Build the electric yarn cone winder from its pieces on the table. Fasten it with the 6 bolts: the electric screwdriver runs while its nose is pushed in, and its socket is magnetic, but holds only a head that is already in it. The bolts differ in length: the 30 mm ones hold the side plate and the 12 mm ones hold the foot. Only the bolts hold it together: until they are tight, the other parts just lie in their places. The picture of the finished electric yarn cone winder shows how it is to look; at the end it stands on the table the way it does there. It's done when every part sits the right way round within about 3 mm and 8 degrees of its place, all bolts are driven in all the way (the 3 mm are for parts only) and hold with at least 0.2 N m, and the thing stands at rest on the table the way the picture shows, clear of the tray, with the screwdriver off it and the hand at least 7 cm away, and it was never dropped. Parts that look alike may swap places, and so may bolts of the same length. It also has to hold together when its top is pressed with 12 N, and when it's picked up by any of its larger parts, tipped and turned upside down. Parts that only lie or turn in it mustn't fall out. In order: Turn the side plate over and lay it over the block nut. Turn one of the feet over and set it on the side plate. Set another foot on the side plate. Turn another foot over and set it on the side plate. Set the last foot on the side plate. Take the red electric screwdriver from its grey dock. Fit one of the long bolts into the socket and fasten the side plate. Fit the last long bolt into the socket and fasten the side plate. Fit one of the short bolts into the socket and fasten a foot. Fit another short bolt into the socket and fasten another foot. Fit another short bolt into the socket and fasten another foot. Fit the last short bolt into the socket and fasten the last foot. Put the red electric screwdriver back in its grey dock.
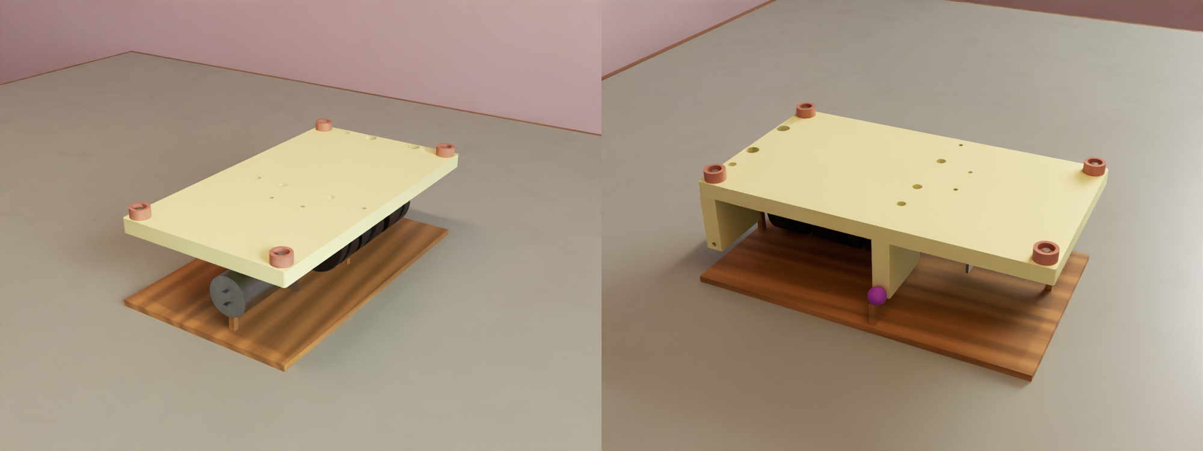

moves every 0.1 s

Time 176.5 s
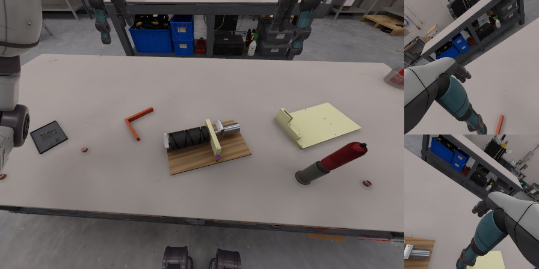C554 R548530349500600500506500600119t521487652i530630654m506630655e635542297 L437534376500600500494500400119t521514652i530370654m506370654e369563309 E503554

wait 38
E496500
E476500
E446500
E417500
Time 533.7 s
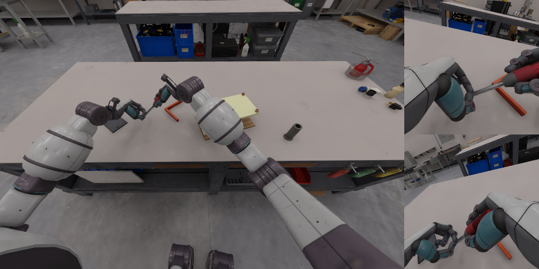C554 R441617392425565492498510599023t519535653i533578655m508578654e560623295 L420637389563576517534493406000t522450633i528433636m509446585e355616248 E508554

Lt502502500i500499500
L502499500i500499500
Lt503505500i500495500
Lt504510501i499490499m500500503
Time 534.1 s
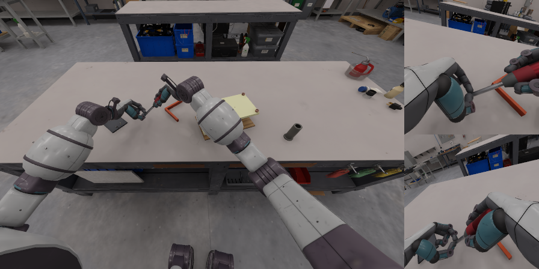C554 R441617392425565492498511599023t519535653i533578655m508578654e560623295 L420637389563576517534493406000t521452633i528430636m509446585e355616248 E508554

Lt505512501i499492499m500500506
Lt506510501i499496500m500500506
Lt501502500m499500505
Lt499497500
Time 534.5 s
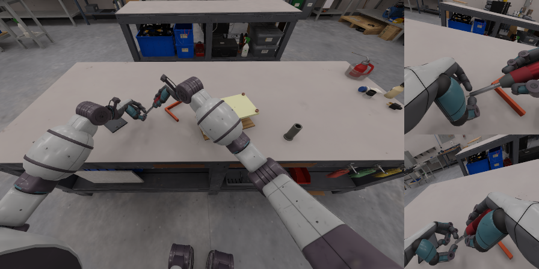C554 R441617392425565492498511599023t520535653i533578655m508578654e559623295 L420637389563576517534493406007t526462634i526424636m509446592e355616248 E508554

hold
Lm500500501
L498498499t499499500
L495495499
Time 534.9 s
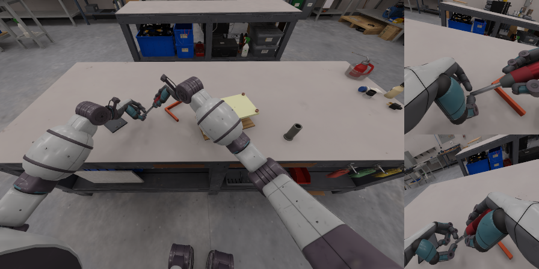C554 R441617392425565492498511599023t520535653i533578655m508578654e559623295 L420636389562576517534493406003t524459634i526424636m508446593e355615248 E508554

R502497500 L490489497
R505494500 L484481494500499500500
R512488501501499497500 L477479493501496502500
R522481502504495491500 L472486495502489507500
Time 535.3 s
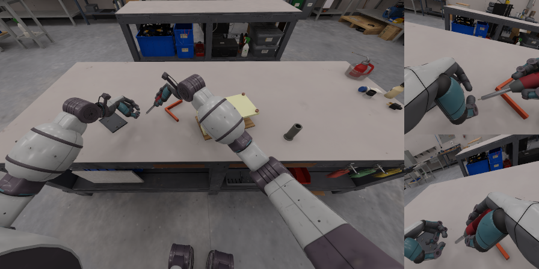C554 R444614392426567492498509600023t520535653i533578655m508578654e561622295 L412630387560577520538495408003t524459634i526424636m508446593e352612245 E508554

R531475504506492484500 L471497498503483510500
R536474504508489480500m501491496 L472502501504479512500
R537473504509488478500 L472506502503478513500
R538473504509488478500e531458525 L470507502502477513500
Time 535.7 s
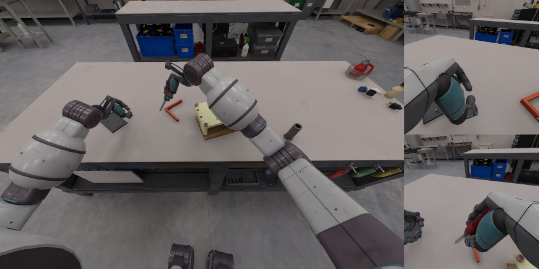C554 R459605394448585492485500599023t520535653i534578655m509579654e571610304 L399631388539584538562506422003t524459634i526424636m508446593e355617241 E508554

R538471503509487478500t504527491 L467508502500477512500i500501500
R539472502509486479500 L465507501496477511500
R541472502509485479500 L462507500492477510500
R543471503509484480500 L459508499488478508500e504498526
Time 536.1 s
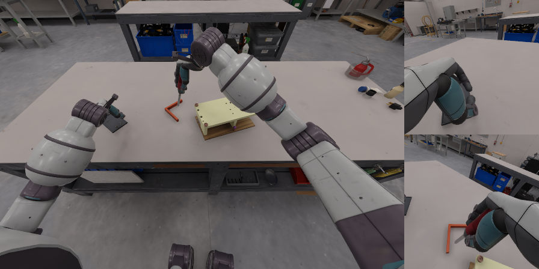C554 R476595395476597497465495594023t520535653i534578655m509579654e583594312 L384634388515590541582512444003t524459634i526425636m508446593e362623244 E508554

R542472503509485482500 L456508497485479505500
R536481502508487484500 L455505495482481503500
R527493501505490488500 L457506493481482502500
R515503500502494494500 L460509494482484502500
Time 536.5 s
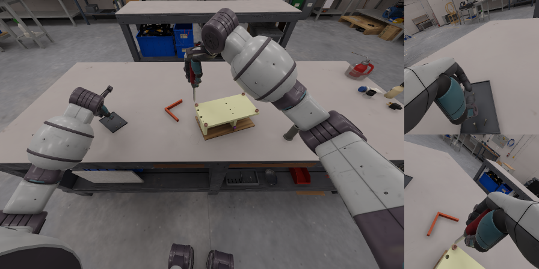C554 R490589396496600504449494586023t520535653i534578655m509579654e593583314 L365638385504598521593504465003t524459634i526425636m508446593e361620255 E508554

R505509500 L468513496485487501500e498490524
L482513498491492501500
R500501500 L494510499
L500506499
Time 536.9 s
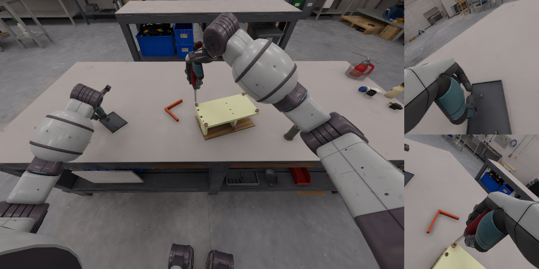C554 R491592396496600504448495585023t520535653i534578655m509579654e594584312 L359642384502599511596501473003t524459634i526425636m508446593e362618261 E508554

hold
L500500500500500500500
hold
hold
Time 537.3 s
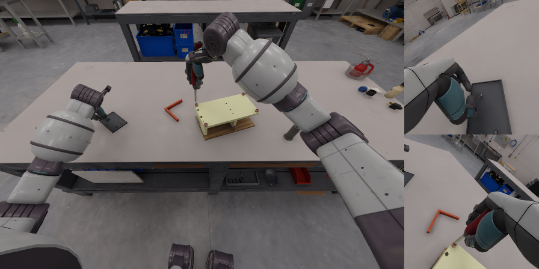C554 R491592396496600504448495585023t520535653i534578655m509579654e594584313 L359643384502599511596501473003t524459634i527425636m508446593e362618261 E508554

hold
hold
hold
hold
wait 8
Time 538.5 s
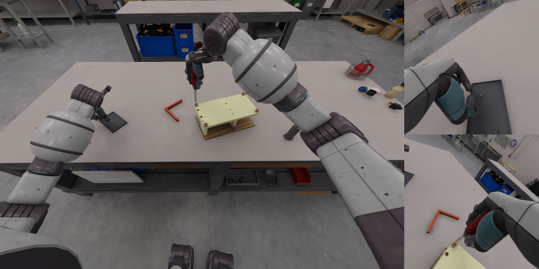C554 R491592396496600504448495585023t520535653i534578655m509579654e594584313 L359642384501599511596502473003t524459634i527425636m508446593e362618261 E508554

hold
hold
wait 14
R500500500 L500501500500499500500t500498500i500502500
R500502500500500499500e502497501 L501505502500496500500t500498499i500503499m500500499
